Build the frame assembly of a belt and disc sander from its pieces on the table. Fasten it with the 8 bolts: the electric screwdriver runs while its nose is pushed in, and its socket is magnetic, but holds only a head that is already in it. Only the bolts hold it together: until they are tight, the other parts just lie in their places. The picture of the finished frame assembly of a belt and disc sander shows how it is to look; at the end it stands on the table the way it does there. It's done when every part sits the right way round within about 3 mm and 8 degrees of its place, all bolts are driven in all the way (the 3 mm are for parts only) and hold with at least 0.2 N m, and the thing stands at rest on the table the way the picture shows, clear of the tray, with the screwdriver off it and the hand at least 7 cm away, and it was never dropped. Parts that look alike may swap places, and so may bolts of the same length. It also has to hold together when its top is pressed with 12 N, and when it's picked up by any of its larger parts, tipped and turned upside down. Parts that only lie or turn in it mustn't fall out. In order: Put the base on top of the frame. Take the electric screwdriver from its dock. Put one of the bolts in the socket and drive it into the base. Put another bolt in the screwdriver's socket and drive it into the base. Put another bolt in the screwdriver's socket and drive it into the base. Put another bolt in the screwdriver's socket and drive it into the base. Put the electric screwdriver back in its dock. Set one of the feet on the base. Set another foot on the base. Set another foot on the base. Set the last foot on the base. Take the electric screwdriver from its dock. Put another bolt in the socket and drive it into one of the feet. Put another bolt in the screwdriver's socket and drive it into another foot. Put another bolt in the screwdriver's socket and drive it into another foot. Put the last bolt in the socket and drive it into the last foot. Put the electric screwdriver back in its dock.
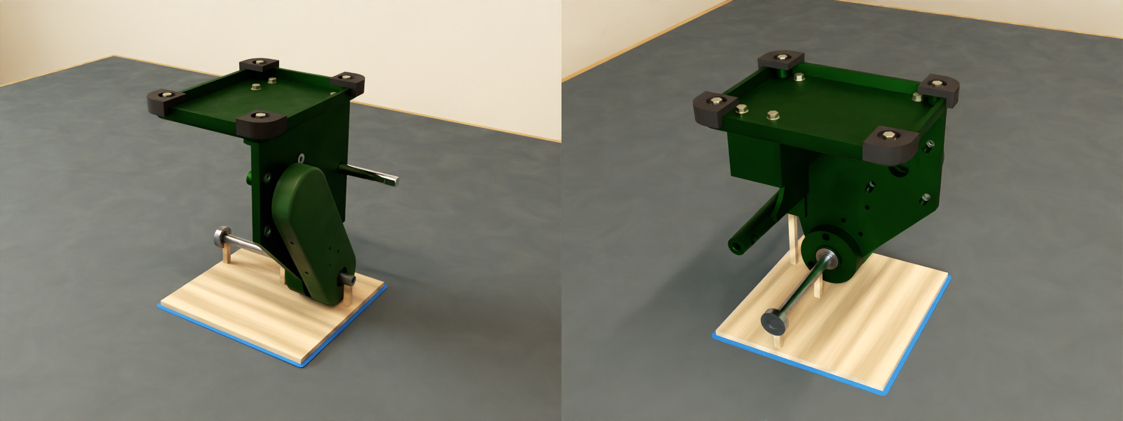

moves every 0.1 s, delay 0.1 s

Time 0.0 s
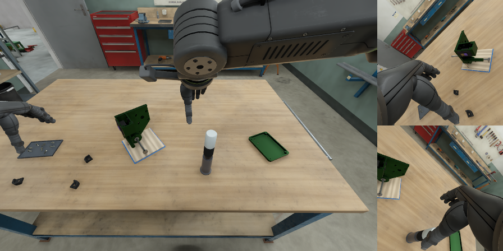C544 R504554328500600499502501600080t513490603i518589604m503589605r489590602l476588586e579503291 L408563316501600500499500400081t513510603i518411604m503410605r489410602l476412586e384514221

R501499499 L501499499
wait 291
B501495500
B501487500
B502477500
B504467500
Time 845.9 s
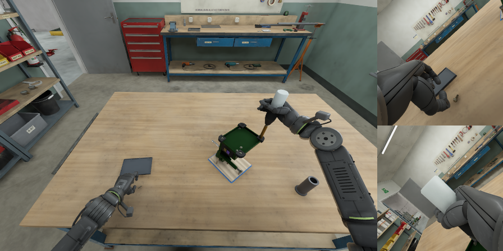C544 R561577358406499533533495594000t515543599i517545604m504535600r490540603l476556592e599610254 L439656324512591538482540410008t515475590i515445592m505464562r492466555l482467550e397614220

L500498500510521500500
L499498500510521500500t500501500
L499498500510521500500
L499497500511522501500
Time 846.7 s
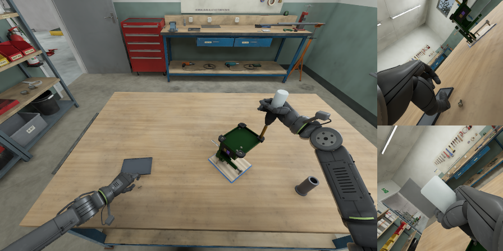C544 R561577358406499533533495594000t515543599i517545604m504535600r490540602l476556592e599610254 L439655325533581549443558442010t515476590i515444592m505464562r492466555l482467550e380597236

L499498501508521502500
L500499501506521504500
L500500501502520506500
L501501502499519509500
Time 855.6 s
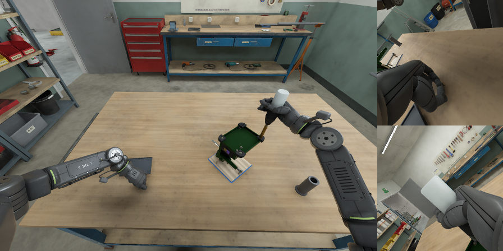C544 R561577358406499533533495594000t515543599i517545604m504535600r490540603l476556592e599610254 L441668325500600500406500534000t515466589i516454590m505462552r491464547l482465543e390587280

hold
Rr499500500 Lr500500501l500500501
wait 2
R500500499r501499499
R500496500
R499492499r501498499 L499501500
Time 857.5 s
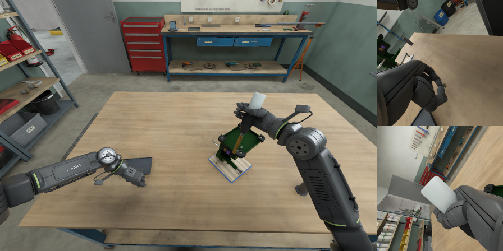C544 R534573348408483536526542587000t514543599i517545604m504535600r490540603l476556592e589617255 L442661324511599505403510521000t515466589i516454591m505463554r491464548l482465544e383584272

R454513481496498514500r501498499 L502495496505486488500
R454517482503498514500 L503496496505485488500
R453521482510498514500 L503496497505485488500
R452524482514499514500r500499500 L502496497505485488500
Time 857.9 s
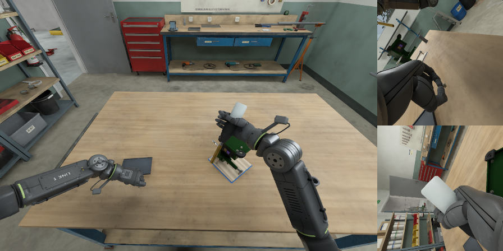C544 R518578342412469535517549586000t514543599i517545604m504535600r490540602l476556592e574626249 L443659323523596514403522505000t515466589i516454591m505463554r491464548l482465544e380585265

R451526482517499515500 L502495497505486488500
R451526482518499515500 L502496496505485488500
R454525483517500515500 L503496496505485488500
R459524484516500514500 L503496496505485489500
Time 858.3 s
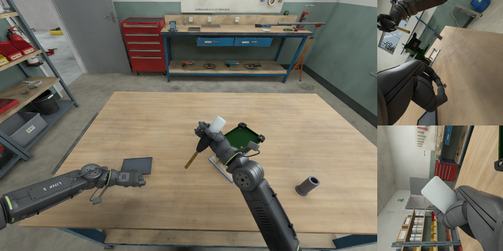C544 R504585337417450527509535593000t514543599i517545604m504535600r490540603l476556592e568629242 L444658323532592522406534492000t515466589i516454591m505463554r491464548l482465544e378586260

R466520486513500512500 L504495496506485489500
R474516488511499509500 L505495496506485488500
R484509492 L504495496505485488500
L504496496504486488500
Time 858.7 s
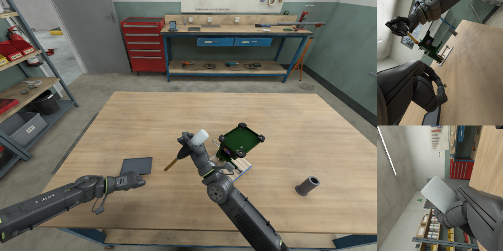C544 R491592332427434516505519598000t514543599i517545604m504535600r490540603l476556592e569628247 L446656322540585536416549477000t515466589i516454591m505463554r491464548l482465544e378591249

L503496496502486489500t500496499
R500499499500500500500 L503496496499488490500
R501499499 L503496497494489491500
L503497499490490492500i500503498
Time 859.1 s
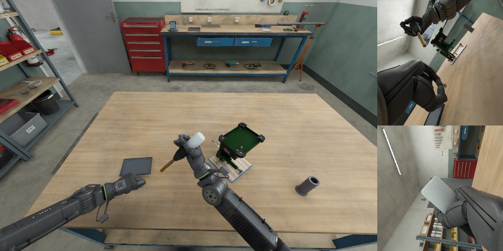C544 R489593331427433515504518598000t514543599i517545604m504535600r490540603l476556592e568628248 L447655322544579543427559466000t515465590i516454591m505463554r491464548l482465544e379595242

Rt508526481 L503497500487492492500
L503496500486493493500t501497498
L503496499485493493500
L502496499484493493500
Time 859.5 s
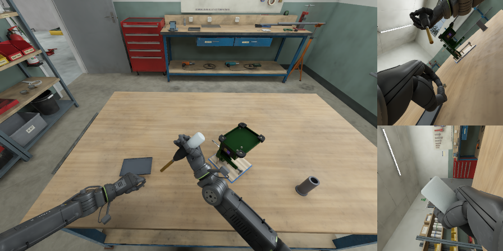C544 R489593331427433515504518598000t514543599i517545604m504535600r490540603l476556592e568628248 L447654322547581535437559450000t515465590i516454591m505463554r491464548l482465544e378594243

L502496499483493492500
L502495500483493492500
L502496500483493492500
L503496500484493493500
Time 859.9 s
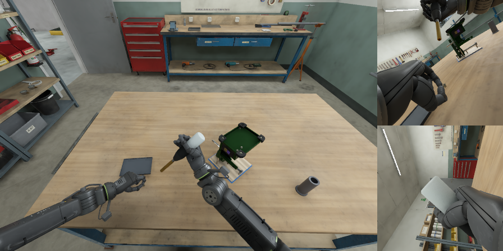C544 R489593331427433515504518598000t514543599i517545604m504535600r490540603l476556592e568628248 L448653321552582523447553434000t515465590i516454591m505463554r491464548l482465544e377590246

L503497499484493493500
L502496499484494493500
L502497499484494493500
L503496499484494493500
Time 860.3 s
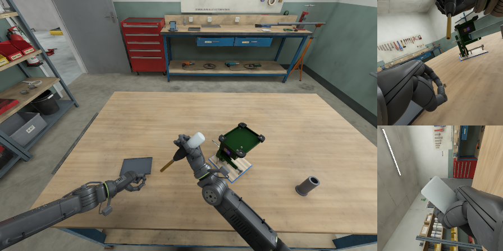C544 R489593331427433515504518598000t514543599i517545604m504535600r490540603l476556592e568628248 L449652321558580512457543421000t515465590i516454591m505463554r491464548l482465544e376587249

L503497499483493493500
L502496499483493492500
L502496499483493492500
L502497499484494493500
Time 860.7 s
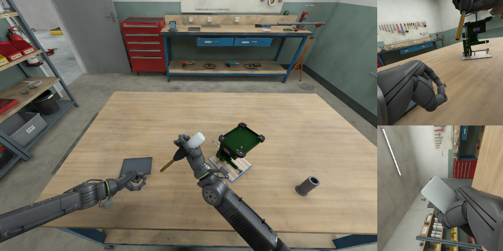C544 R489593331427433515504518598000t514543599i517545604m504535600r490540603l476556592e568628248 L449651321565576501467530411000t515465590i516454591m505463554r491464548l482465544e375584253

L502497499484493493500
L502497499484493493500
L502497499483493493500
L502497499483493493500
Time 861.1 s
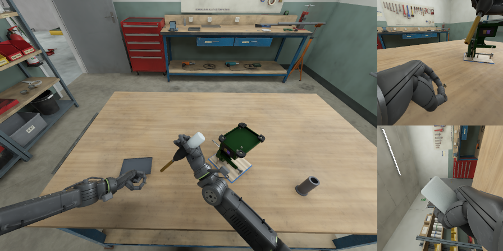C544 R489593331427433515504518598000t514543599i517545604m504535600r490540603l476556592e568628248 L450651321571570493476515404000t515465590i516454591m505463554r491464548l482465544e375581256

L502497499483494493500
L502497498484494493500
L502497499484493493500
L502497498484493493500
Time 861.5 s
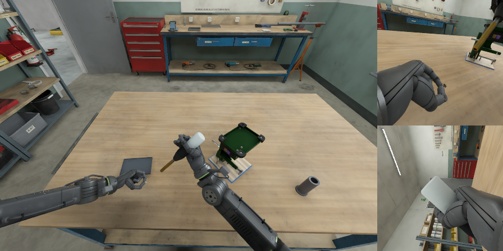C544 R489593331427433515504518598000t514543599i517545604m504535600r490540603l476556592e568628248 L451650320578561485484497401000t515465590i516454591m505463554r491464548l482465544e375577260

L503497499484494493500
L503498499485494493500t500497498
L503498499487495494500
L502498499490496496500
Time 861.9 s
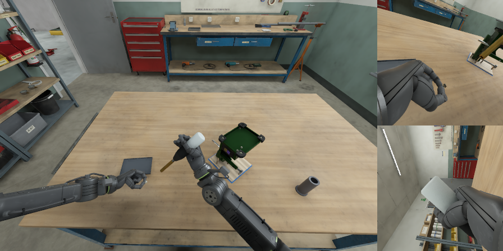C544 R489593331427433515504518598000t514543599i517545604m504535600r490540603l476556592e568628248 L451649320584551481491480403000t515465590i516454591m505463554r491464548l482465544e375575263

L502498499494498498500
L501499499497499499500
hold
hold
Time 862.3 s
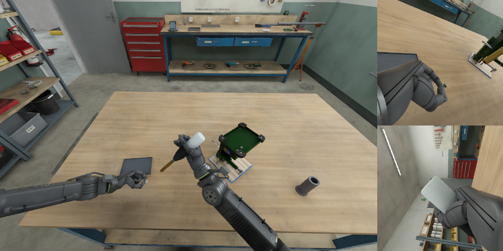C544 R489593331427433515504518598000t514543599i517545604m504535600r490540603l476556592e568628248 L452649320586547480492473404000t515465590i516454591m505463554r491464548l482465544e376574265

hold
hold
Rt509526481
hold
hold
hold
hold
Rt508526481
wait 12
R499500497502499501500
R495504494505497501500 L502499499
R490510490509495502500
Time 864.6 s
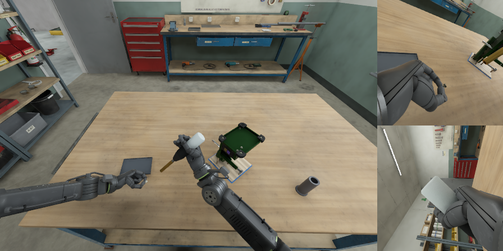C544 R489593331428432514504517599000t515543599i517545604m504535600r490540603l476556592e569628248 L452649320586547480492473404000t515465590i516454591m505463554r491464548l482465544e376574265

R485515486513493503500l501500500e506491526 L502499499
R482518483515491503500 L502499498
R481520482515490503500 L502498498
R482519484514491502500
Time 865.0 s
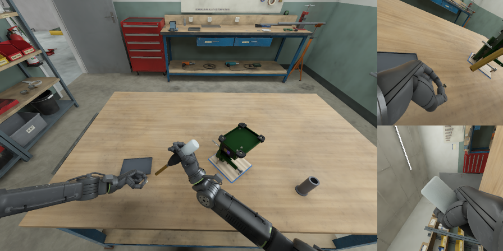C544 R483600325430429496494500600000t515543599i517545604m504535600r490540603l476557592e570625258 L452649320586547480492473404000t515465590i516454591m505463554r491464548l482465544e376574265

R484517486511493502500l499500500 L501498499
R486513490508495501500 L501498499
R488511494
R492507496
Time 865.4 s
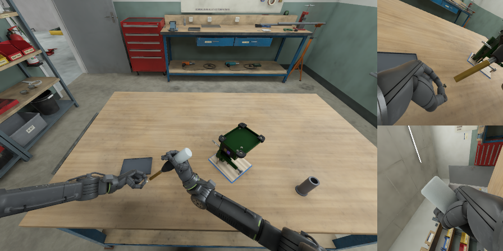C544 R479605322432428485488490599000t515543599i517545604m504535600r490540603l476557592e567624262 L452648320586547480492473404000t515465590i516454591m505463554r491464548l482465544e376574265

Rl501499500
R499500499 L501498499
hold
hold
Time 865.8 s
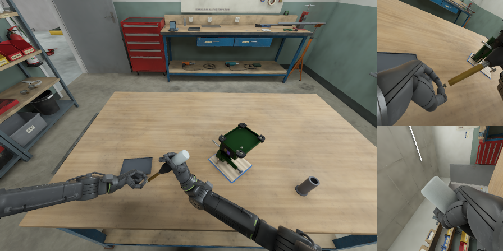C544 R477607321432428484487490599000t515543599i517545604m504535600r490540603l476556592e565625263 L452648320586547480492473404000t515465590i516454591m505463554r491464548l482465544e376573265

hold
hold
hold
Rl499500500
hold
hold
Rl501500500
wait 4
Rl499500500
hold
hold
Rl500499500
Rl501499500
hold
hold
L502499499
L504498499
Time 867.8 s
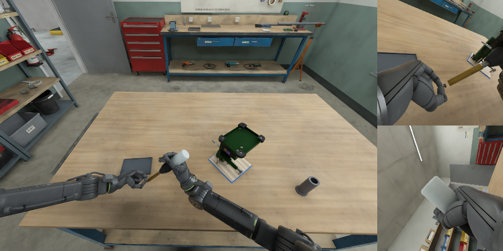C544 R477607321432428484487490599000t515543599i517545604m504535600r490540603l476556592e565625263 L452648320586547480492473404000t515465590i516454591m505463554r491464548l482465544e376573265

L505497499
L504497500
L503497500
hold
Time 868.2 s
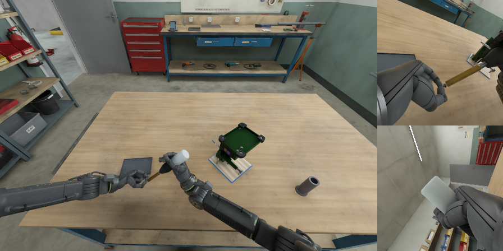C544 R477607321432428484487490599000t515543599i517545604m504535600r490540603l476556592e565625263 L453647320586547480492473404000t515465590i516454591m505463554r491464548l482465544e376573265

hold
L501498499
L500498499
Rl499500500 L500498498
Rt509526481
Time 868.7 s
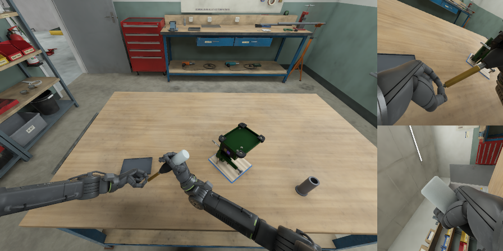C544 R477607321432428484487490599000t515543599i517545604m504535600r490540603l476556592e565625263 L453647320586547480492473404000t515465590i516454591m505463554r491464548l482465544e376573265

L501499498
Rl501500500
Rl501499500 L502500499
hold
L502500500
hold
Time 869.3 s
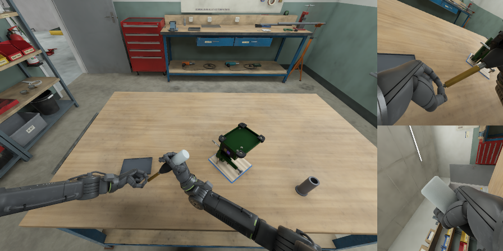C544 R477607321432428484487490599000t515543599i517545604m504535600r490540603l476556592e565625263 L454647320586547480492473404000t515465590i516454591m505463554r491464548l482465544e376573265

L501500500
L501499500
L500498500
hold
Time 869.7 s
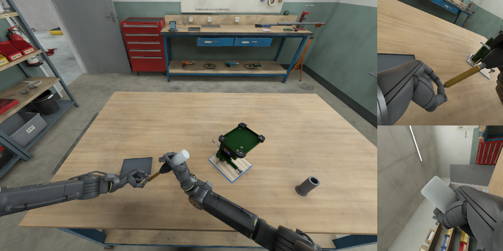C544 R477607321432428484488490599000t515543599i517545604m504535600r490540603l476556592e565625263 L454647320586547480492473404000t515465590i516454591m505463554r491464548l482465544e376573265

L501498499
L502498499
Rt508526481
L502498499
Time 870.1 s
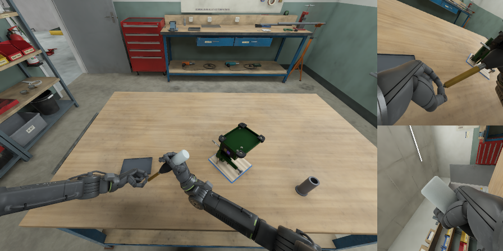C544 R477607321432428484488490599000t515543599i517545604m504535600r490540603l476556592e565625263 L454647320586547480492473404000t515465590i516454591m505463554r491464548l482465544e376573265

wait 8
Rr499500500
hold
hold
hold
Rr501500500l499500500
hold
hold
Rr500498499l501500500
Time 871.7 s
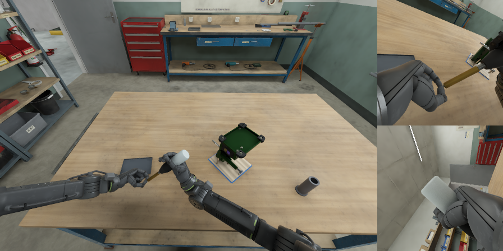C544 R477607321432428484488490599000t515543599i517545604m504535600r489540602l476557592e565625263 L454647320586547480492473404000t515465590i516454591m505463554r491464548l482465544e376573265

hold
hold
Rr500499500
Rr500500501
hold
Rr500501500
Rr500501500
Rl499500500
Rr501497499
hold
Rl501499500
Rr500499500
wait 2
Rr500501500
Rl499500500
Rr500500499
